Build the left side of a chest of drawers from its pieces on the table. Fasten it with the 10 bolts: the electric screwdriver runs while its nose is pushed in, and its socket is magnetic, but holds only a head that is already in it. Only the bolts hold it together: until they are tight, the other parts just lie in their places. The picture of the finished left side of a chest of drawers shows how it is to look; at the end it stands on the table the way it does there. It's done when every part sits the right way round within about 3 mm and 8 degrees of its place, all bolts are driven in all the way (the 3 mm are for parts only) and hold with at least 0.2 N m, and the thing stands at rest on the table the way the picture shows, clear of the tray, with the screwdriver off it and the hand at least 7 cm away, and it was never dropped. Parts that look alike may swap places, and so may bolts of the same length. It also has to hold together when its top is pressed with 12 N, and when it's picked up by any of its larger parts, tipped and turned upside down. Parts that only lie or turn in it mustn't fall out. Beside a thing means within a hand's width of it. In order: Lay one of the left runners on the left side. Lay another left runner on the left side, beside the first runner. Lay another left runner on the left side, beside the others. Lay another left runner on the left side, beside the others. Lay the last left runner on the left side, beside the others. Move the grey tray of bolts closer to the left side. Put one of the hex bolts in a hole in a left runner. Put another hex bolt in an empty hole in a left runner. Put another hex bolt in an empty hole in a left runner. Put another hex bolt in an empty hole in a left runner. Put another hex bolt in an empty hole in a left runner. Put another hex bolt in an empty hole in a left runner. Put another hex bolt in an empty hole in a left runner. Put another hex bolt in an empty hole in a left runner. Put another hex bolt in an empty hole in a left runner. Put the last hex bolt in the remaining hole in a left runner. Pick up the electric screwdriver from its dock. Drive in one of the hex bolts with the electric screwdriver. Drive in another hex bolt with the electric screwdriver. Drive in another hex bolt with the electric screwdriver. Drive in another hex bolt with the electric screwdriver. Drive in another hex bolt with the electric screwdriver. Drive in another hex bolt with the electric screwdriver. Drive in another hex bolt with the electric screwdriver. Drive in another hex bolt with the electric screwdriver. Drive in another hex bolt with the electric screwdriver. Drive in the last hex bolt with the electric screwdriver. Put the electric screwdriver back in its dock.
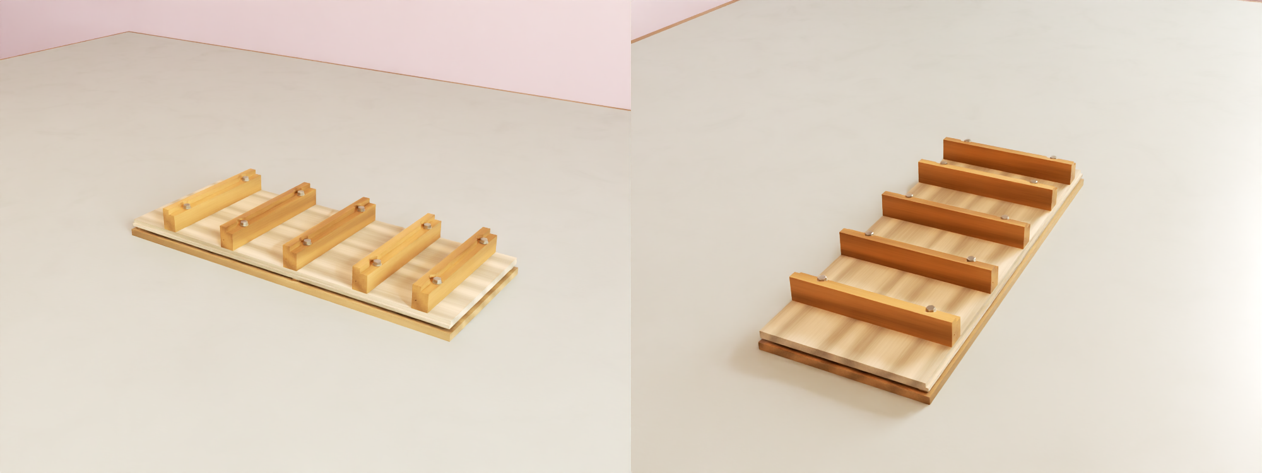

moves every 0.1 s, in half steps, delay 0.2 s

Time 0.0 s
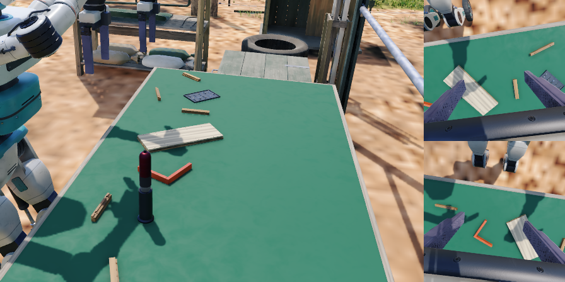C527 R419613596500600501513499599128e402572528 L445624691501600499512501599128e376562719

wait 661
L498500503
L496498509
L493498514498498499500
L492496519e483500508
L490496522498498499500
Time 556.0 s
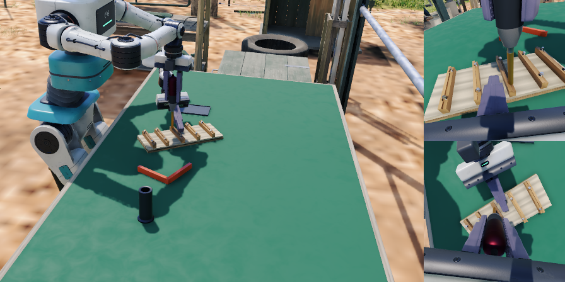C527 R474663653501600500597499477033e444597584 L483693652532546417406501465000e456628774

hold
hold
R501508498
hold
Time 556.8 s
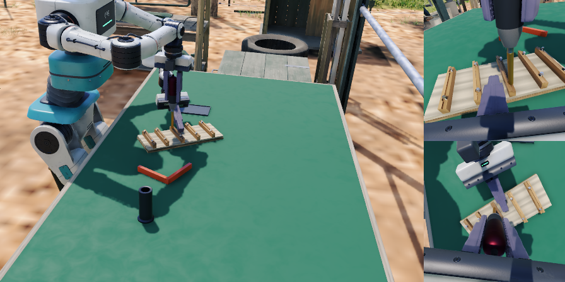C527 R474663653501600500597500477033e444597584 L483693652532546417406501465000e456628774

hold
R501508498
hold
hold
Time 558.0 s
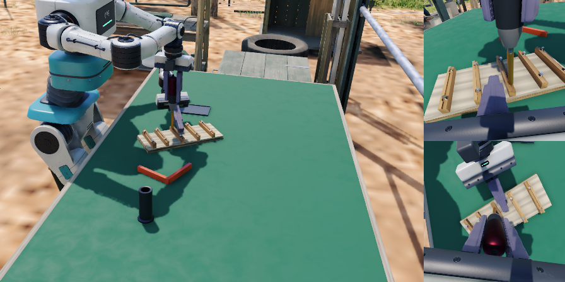C527 R474663653501600500597499477033e444598584 L483693652532546417406501465000e456628774

L499520504
hold
hold
hold
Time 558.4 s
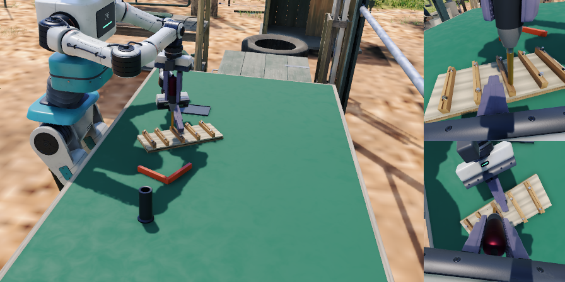C527 R474663653501600500597499477033e444604584 L483693652531546417406501465000e456628774

hold
hold
hold
hold
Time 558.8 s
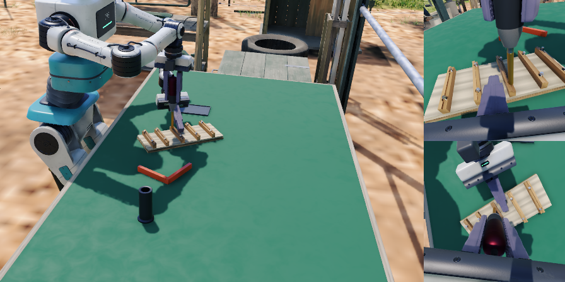C527 R474663653501600500597499477033e444604584 L483693652531546417406501465000e456628774

hold
hold
hold
hold
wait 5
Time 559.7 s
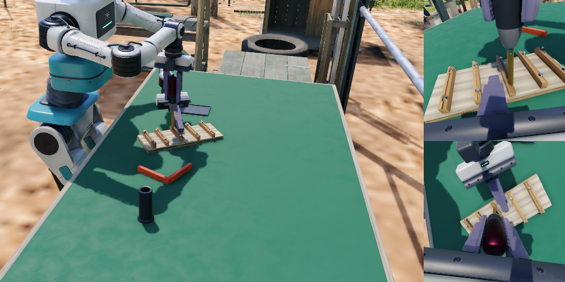C527 R474663653501600500597499477033e444604584 L483693652531546417406501465000e456628774

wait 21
R501506498
R501502498
R501496498
R501492498
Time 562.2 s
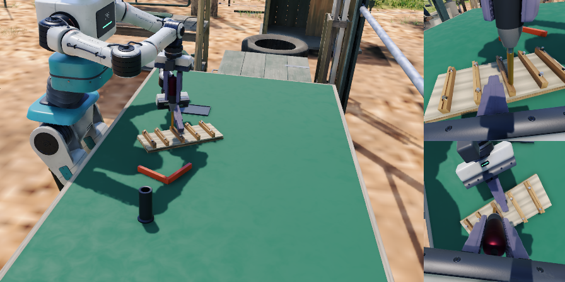C527 R474663653501600500597499477033e444604584 L483693652531546417406501465000e456628774

R501488498
R503480499
R504480501
R503482499
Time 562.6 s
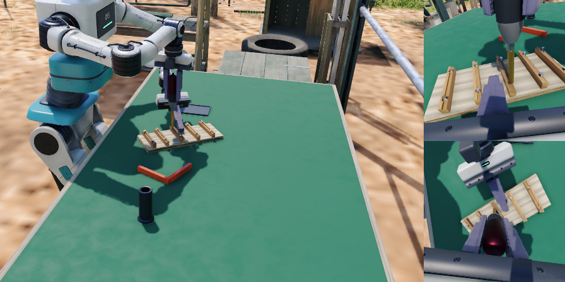C527 R474661653501600500597500477033e444603584 L483693652531546417406501465000e456628774

R498484499
R495484497
R483484489
R469484482
